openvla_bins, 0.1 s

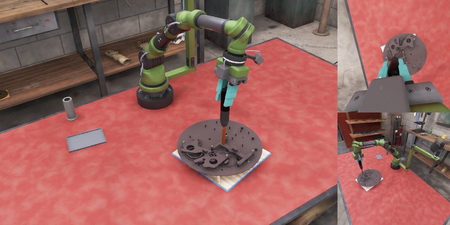R 171 -40 1094, -14 86 49, -55 -48 69, 28. Camera 917, -6 -80 -59

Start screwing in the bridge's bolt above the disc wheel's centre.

130 130 129 128 128 128 0
